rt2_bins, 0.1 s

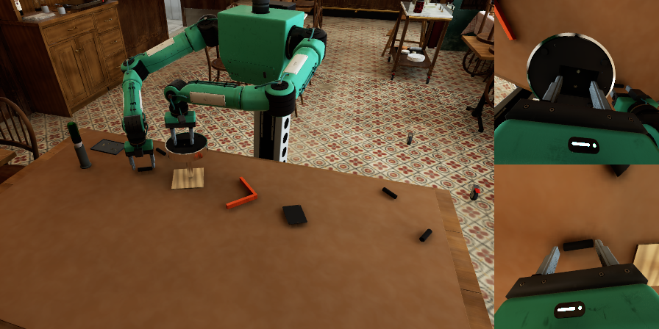R 607 -278 28, -2 -2 -100, -64 77 0, 72. L 559 -74 189, 0 0 -100, 56 -83 0, 55. Base. Camera 1391 671 864, -71 -39 -59, -48 88 0

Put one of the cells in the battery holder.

0 127 128 128 130 125 128 88 128 128 128 128 128 128 103 128 128 128
